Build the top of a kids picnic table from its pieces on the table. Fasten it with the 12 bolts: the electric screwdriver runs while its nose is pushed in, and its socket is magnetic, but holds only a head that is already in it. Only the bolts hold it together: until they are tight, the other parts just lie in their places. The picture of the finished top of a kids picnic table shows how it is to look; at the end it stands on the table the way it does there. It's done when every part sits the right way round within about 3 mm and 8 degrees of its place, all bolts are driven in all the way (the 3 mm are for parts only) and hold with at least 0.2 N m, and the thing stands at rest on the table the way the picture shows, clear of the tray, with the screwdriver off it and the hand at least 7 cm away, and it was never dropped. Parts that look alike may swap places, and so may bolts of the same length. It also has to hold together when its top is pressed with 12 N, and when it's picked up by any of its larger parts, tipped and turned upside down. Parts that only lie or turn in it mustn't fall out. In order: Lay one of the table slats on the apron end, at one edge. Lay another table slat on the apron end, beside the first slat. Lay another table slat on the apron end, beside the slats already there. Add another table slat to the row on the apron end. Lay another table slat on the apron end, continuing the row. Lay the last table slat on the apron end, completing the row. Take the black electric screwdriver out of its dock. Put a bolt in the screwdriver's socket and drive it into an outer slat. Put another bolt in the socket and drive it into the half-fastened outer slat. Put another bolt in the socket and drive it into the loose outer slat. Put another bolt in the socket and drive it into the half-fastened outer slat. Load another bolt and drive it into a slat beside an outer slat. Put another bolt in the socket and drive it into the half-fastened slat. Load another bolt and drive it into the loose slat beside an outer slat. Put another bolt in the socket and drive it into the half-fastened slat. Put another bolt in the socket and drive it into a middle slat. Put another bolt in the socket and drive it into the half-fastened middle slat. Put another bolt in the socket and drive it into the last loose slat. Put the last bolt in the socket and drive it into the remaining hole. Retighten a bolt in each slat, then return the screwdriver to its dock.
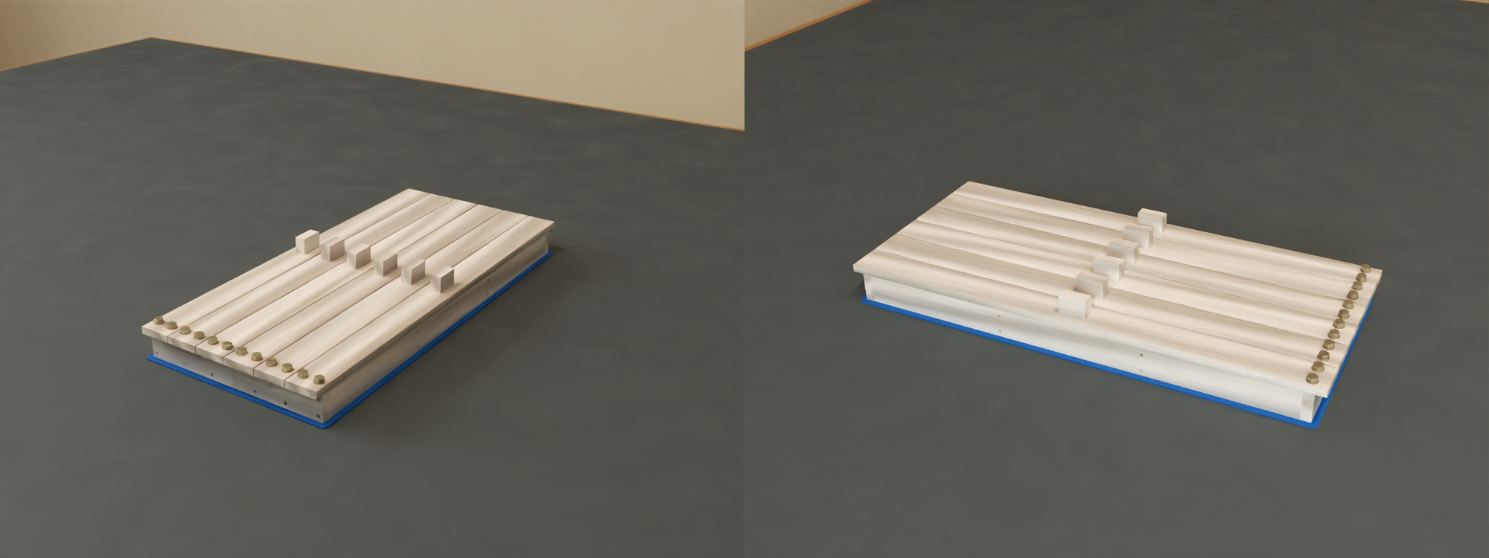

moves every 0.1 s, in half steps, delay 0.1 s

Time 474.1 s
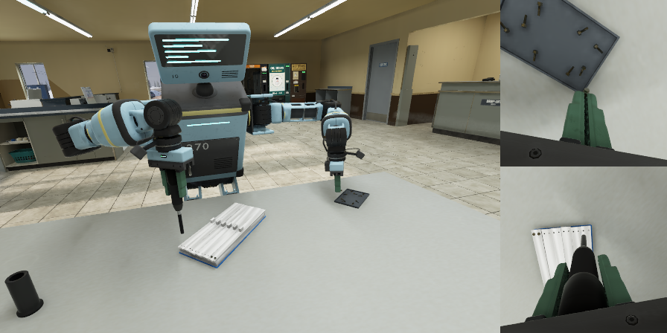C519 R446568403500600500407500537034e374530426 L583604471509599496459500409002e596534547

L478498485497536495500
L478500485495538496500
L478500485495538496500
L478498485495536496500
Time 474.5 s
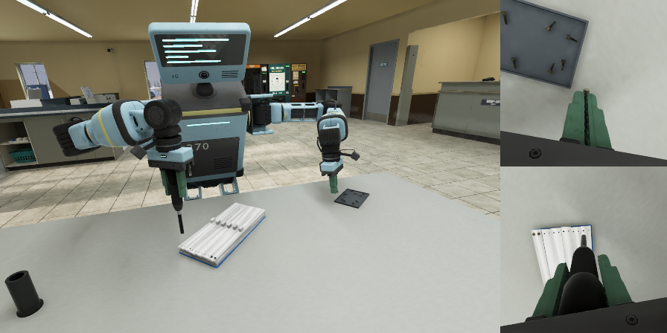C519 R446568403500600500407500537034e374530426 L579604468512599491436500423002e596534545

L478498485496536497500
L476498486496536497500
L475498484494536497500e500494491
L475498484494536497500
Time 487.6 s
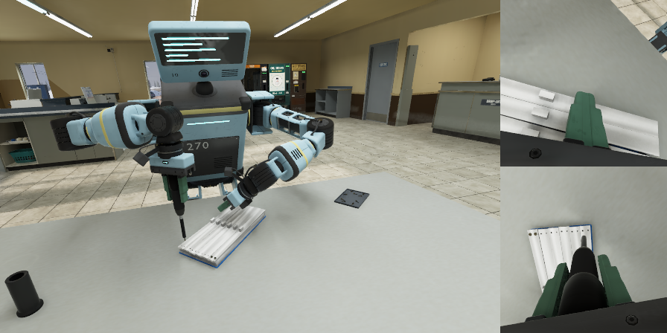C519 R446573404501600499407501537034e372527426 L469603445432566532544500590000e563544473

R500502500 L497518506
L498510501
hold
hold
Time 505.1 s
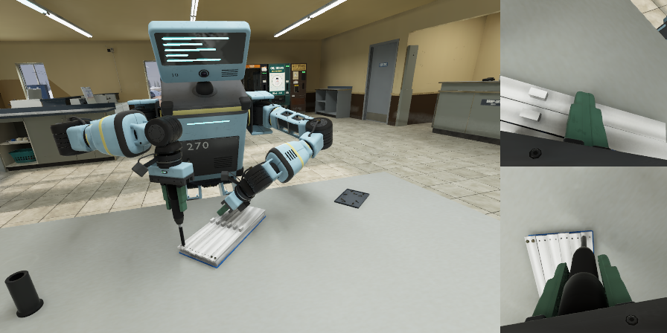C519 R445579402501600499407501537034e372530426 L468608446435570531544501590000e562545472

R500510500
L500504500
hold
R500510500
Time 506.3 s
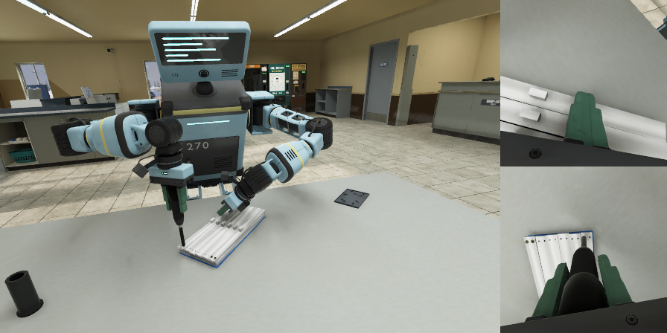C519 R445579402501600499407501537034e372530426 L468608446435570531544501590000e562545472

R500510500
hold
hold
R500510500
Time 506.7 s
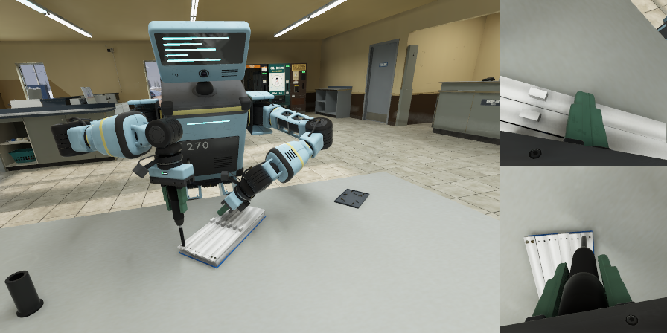C519 R445580402501600499407501537034e372530426 L468608446435570531544501590000e562545472

hold
hold
R500510500
hold
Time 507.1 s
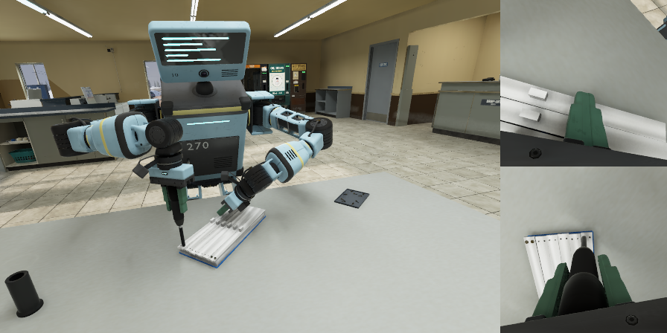C519 R445580402501600499407501537034e372530426 L468608446435570531544501590000e562545472

hold
R500510500
hold
R500510500
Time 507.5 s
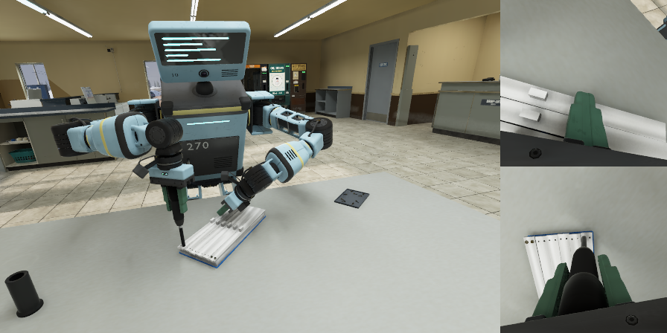C519 R445580402501600499407501537034e372530426 L468608446435570531544501590000e562545472

hold
R500510500
hold
R500510500
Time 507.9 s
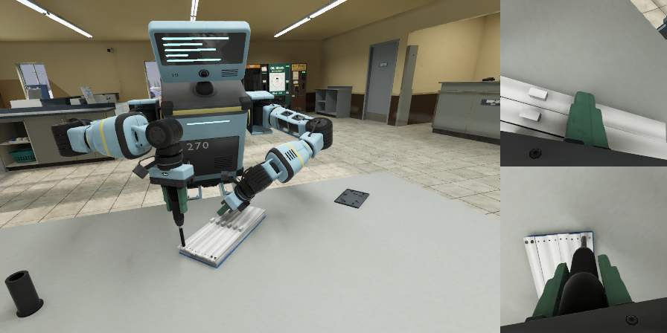C519 R445580402501600499407501537034e372530426 L468608446435570531544501590000e562545472

hold
R500510500
hold
hold
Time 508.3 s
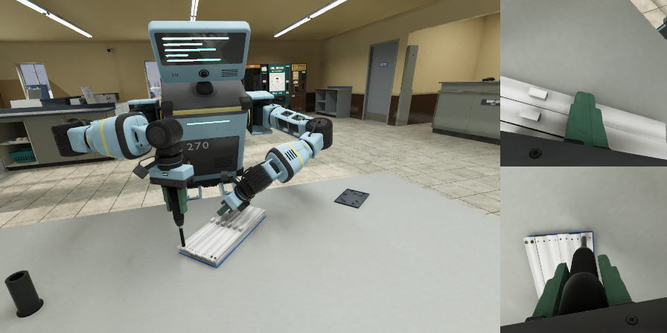C519 R445580402501600499407501537034e372530426 L468608446435570531544501590000e562545472

R500510500
hold
hold
R500510500
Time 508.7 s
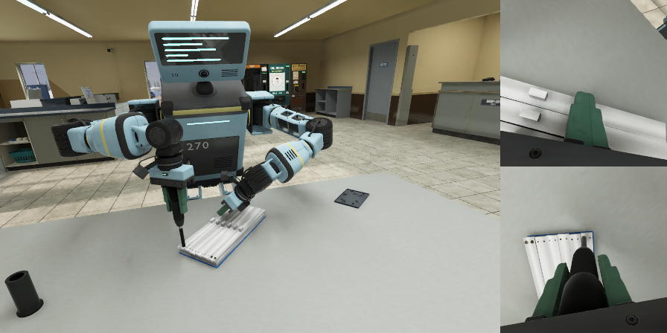C519 R445580402501600499407501537034e372530426 L468608446435570531544501590000e562545472

hold
hold
hold
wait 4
Re514608504
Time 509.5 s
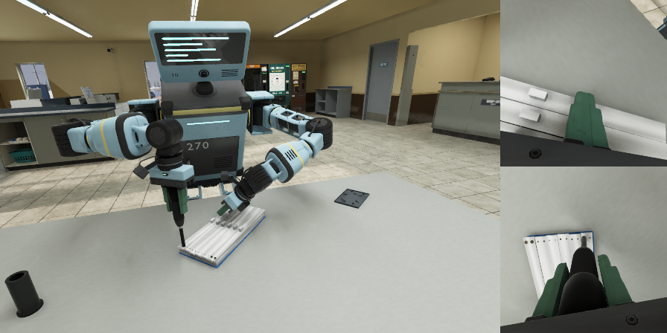C519 R445580402501600499407501537034e372531426 L468608446435570531544501590000e562545472

hold
R496512497
hold
hold
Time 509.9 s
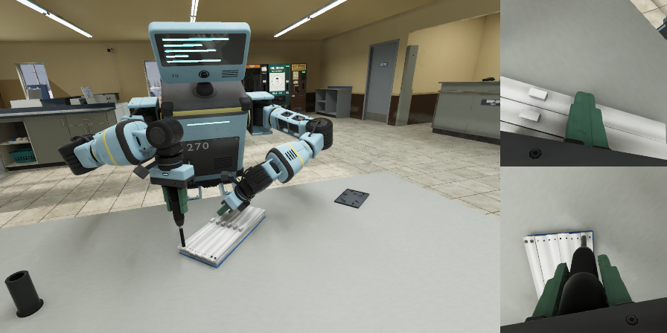C519 R445580402501600499407501537034e374543427 L468608446435570531544501590000e562545472

hold
hold
hold
hold
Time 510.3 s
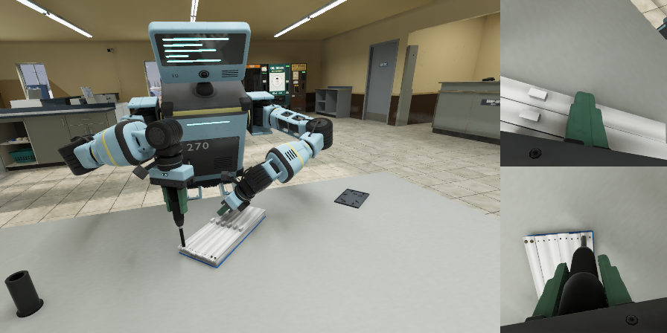C519 R445580402501600499407501537034e374544427 L468608446435570531544501590000e562545472

hold
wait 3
R499506498
R499498498e496488500
R497486499e495470498
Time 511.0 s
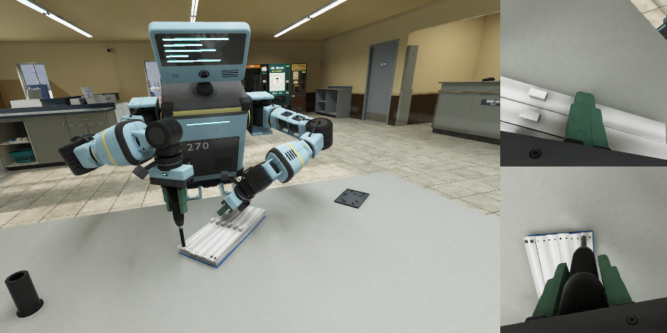C519 R445580402501600499407501537034e374543427 L468608446435570531544501590000e562545472

R497474499e492460498
R494456506e492450498 L501496502
R492448511497500504500e491444500 L504486503
R492456509e492452502 L514466504499500498500
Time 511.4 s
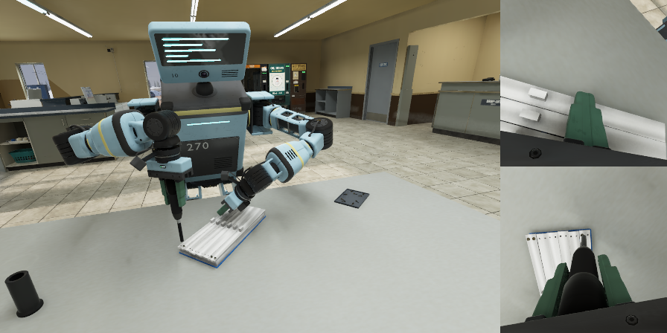C519 R444574403501600499407501537034e372536426 L468607446435570531544501590000e562545472

R492472507 L531452510497500495500
R496486505e496482500 L554458515495500491500
L579474522496498489500
L595490527495498487500e559468556
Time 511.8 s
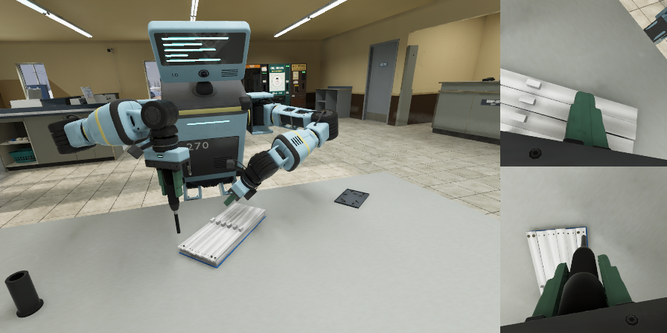C519 R443569404500600498407500537034e371528427 L477599449439574529543501590000e568537476

R502494499 L600500526492500486514
L601506528494500485506
L599506529494500485500e547480568
L599506529494500485500
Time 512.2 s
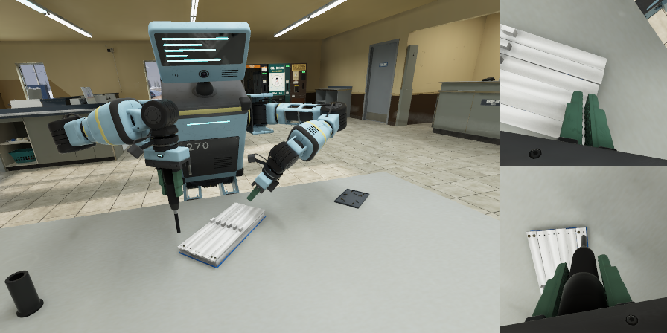C519 R443568404500600498407500537034e371528427 L498599455447581524542501591002e581532490

L599506529494498485505
L599508529494498485500
L597504526494500485500e530490573
Re502504499 L600504526494500485500
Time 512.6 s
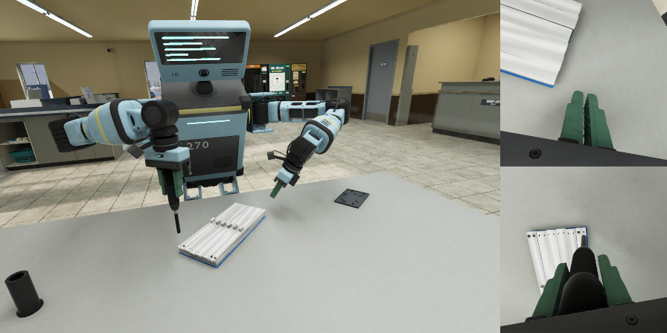C519 R443569404500600498407500537034e371527427 L520600461455588519541502591004e590529506

L601506528494498485504e522496575
L602508530496498484500
L602502523494498485500
L601510528494498485500
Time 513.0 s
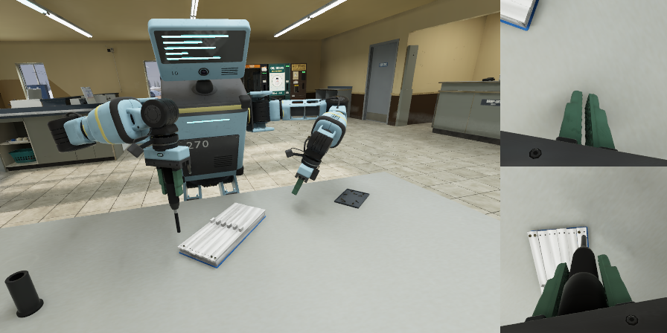C519 R443568404500600498407501537034e371527427 L542601467465593514540501591006e595528523

L603506527494500485500
L600504526494500485500
L600504526494498485503
L601504528494498485500
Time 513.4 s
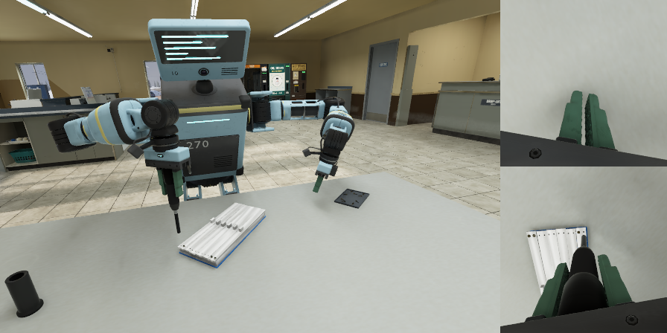C519 R443568404500600498407500537034e371527427 L564603473475596509540502592007e596530538

L601504528496498484500
L600504526493498483500e495514549
L600504526493500483500
L603502527494500485500
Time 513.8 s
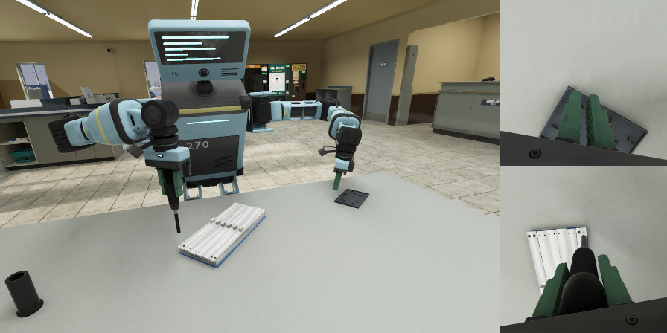C519 R443569404500600498407500537034e371528427 L586604479486599504539502592008e595532550

L599502525494498485505e494510533
L586514523495498487500
L571524520496498489500
L546528513498500492497
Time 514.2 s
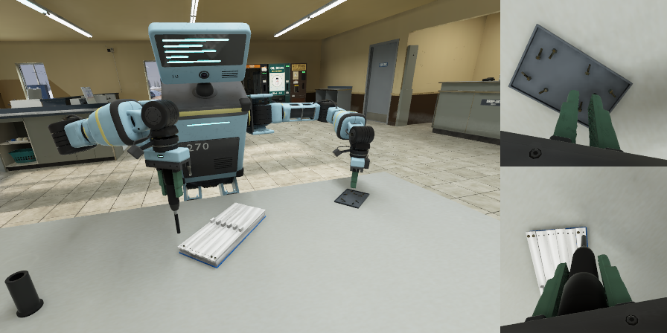C519 R443568404500600498407500537034e371529426 L606605484496600500538502593013e594534558

L522528506500500496500
L505518502
L501508502499500498500
hold
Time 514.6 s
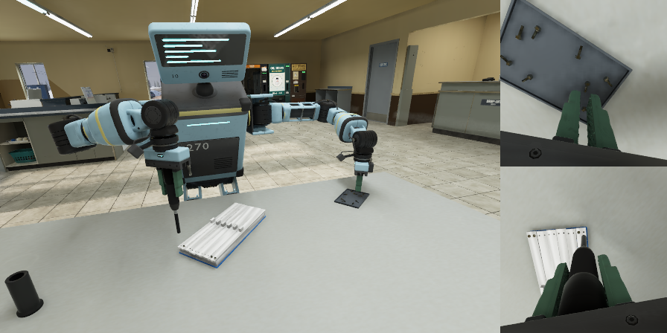C519 R443568404500600498407500537034e371529426 L610610485498600499538501593010e594534558

hold
hold
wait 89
L500502500499500498500
L498504501497502495500
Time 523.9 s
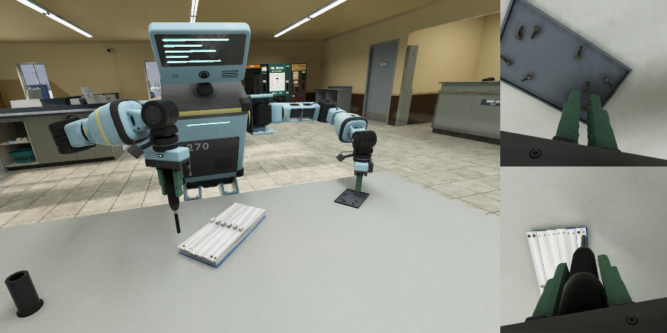C519 R443568404500600498407500537034e371529426 L610610485499600499538501593010e594534558

L495508503497502490500
L493514504495504487500
L492516502495504487500
L495512503495502491500
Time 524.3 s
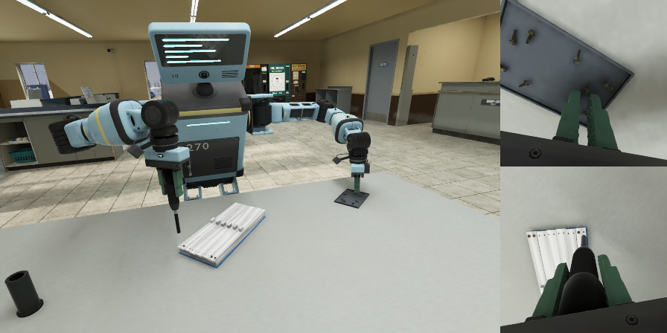C519 R443568404500600498407500537034e371529426 L609613486507600496540501592010e593535560

L499508503
L501506502499500498500
L500506500
L497506499
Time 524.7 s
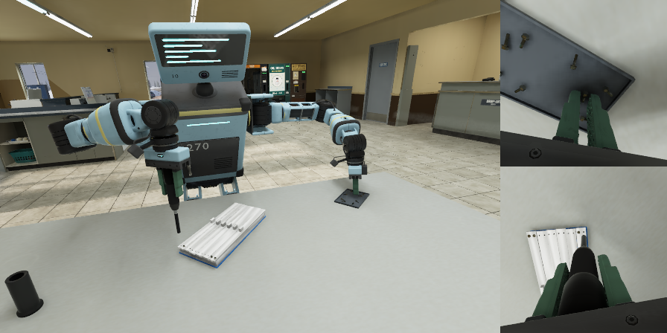C519 R443568404500600498407500537034e371529426 L609614486510599494540501591010e593535562

L500504500
hold
hold
L500500500500500500497
hold
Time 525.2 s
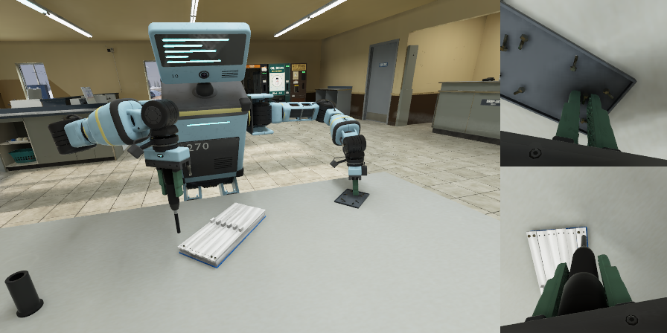C519 R443568404500600498407500537034e371529426 L609615486510599494541501591010e593535561

hold
hold
hold
L499500503500500500497
L501500506
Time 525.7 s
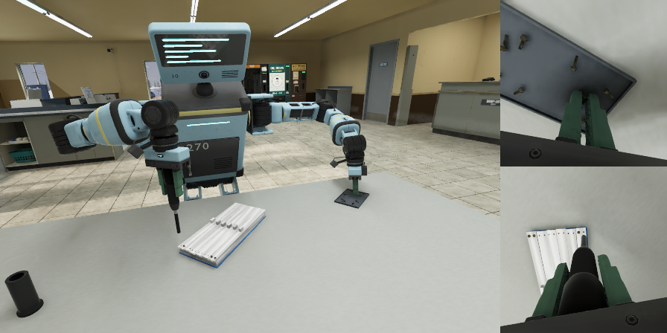C519 R443568404500600498407500537034e371529426 L609615486510599494541501591007e593535561

L504500507
L504500507500500500504
hold
hold
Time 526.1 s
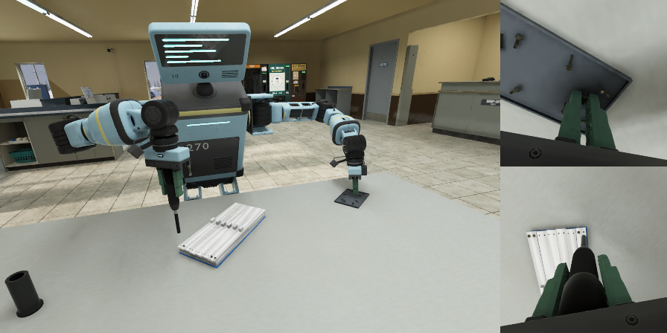C519 R443568404500600498407500537034e371529426 L609615487510599494540501591010e593535562

L500498500501500502500
L502496499503500505500
L505494497504500511500
L507494496506500515500
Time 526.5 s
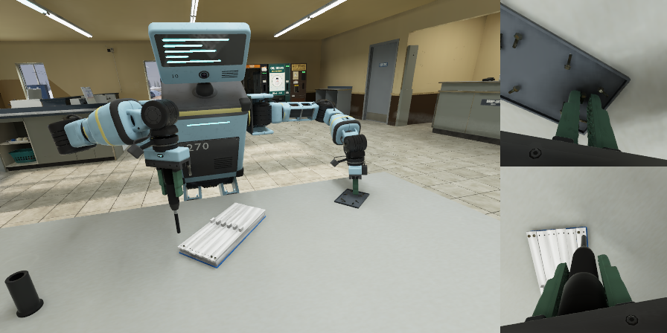C519 R443568404500600498407500537034e371529426 L610615487508600495540501591010e593535562

L505494497504500511500
L503496498504500507500
L502498499503500505500
hold
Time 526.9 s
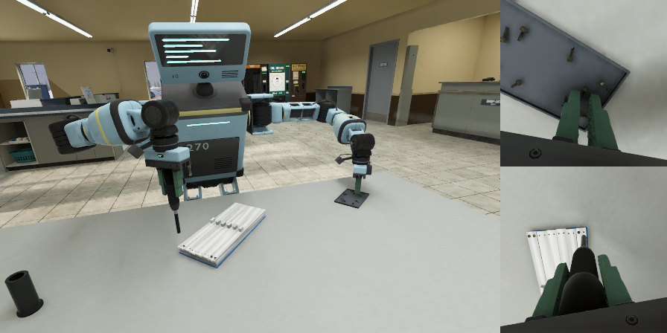C519 R443568404500600498407500537034e371529426 L611614487500600499540501592010e594534559

hold
hold
hold
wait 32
L500500500500494500500
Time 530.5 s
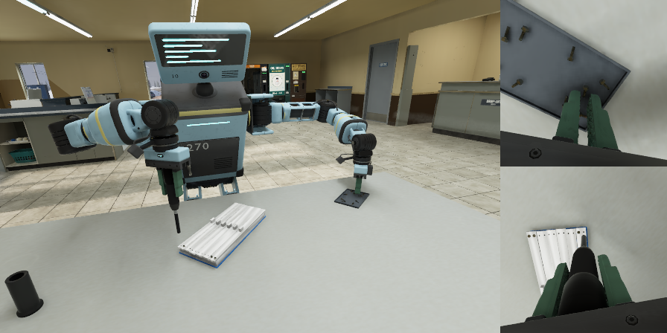C519 R443568404500600498407500537034e371529426 L611614487498600499540501591010e594534558

L500500500500488500500
L500502500500482500500
L498502501500478500500
L498504501500484500500
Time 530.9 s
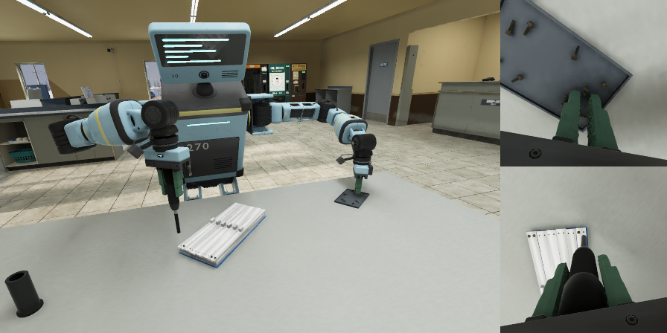C519 R443568404500600498407500537034e371529426 L611614487499600499531501595010e594534558

L501506502500492500500
L501508502
L500506500
L500506500
